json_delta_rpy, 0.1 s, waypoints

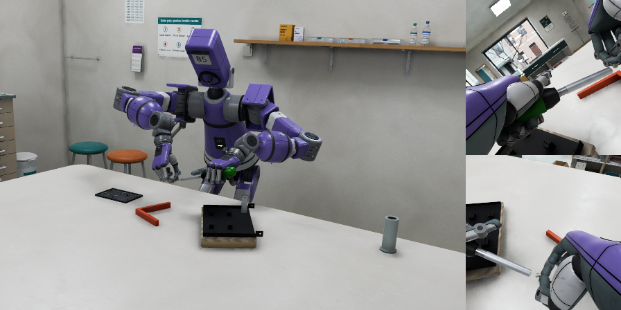R 610 55 859, -19 46 -87, 96 -9 -26, 0, tips 18 41 106, 19 54 107, 7 44 68, -10 42 60. L 649 198 857, 40 -11 -91, -86 29 -42, 0, tips 62 -97 79, 21 -32 74, 5 -28 62, -10 -26 59. Base. Camera 2004 725 1324, -92 -31 -23, -33 94 4

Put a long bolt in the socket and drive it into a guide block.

{"right": {"position": {"x": 3.1, "y": 7.0, "z": -1.4}, "rotation": {"roll": 4.2, "pitch": -1.5, "yaw": 3.7}, "thumb": {"thumb_x": 2.0, "thumb_y": 13.8, "thumb_z": -9.0}, "index": {"index_x": 2.8, "index_y": -13.1, "index_z": -8.1}, "middle": {"middle_x": 0.0, "middle_y": 0.0, "middle_z": -2.5}, "ring": {"ring_x": 0.0, "ring_y": 0.5, "ring_z": -2.5}}, "left": {"position": {"x": -0.6, "y": 0.1, "z": 1.5}, "rotation": {"roll": 0.0, "pitch": 0.1, "yaw": 0.0}, "thumb": {"thumb_x": 2.4, "thumb_y": 1.7, "thumb_z": 1.1}, "index": {"index_x": 0.1, "index_y": -1.6, "index_z": -4.8}, "middle": {"middle_x": 0.1, "middle_y": -3.3, "middle_z": -3.4}, "ring": {"ring_x": -1.0, "ring_y": -4.4, "ring_z": -5.0}}}
